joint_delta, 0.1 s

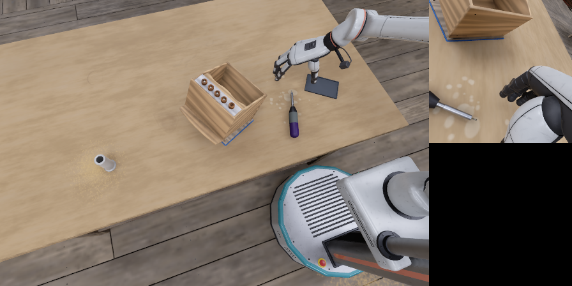R joints -8 25 100 21 46 -85, 639 162 68, -6 -14 -99, 53 84 -15, 132, tips 22 -9 177, 30 143 179, 6 146 178, -18 147 173, -39 143 148. Torso joints 415. Base. Camera 198 706 838, 32 -14 -94, -32 -95 3

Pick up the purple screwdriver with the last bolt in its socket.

R490465532489465600480t499511500i500490500m500489500r500488500l500490505
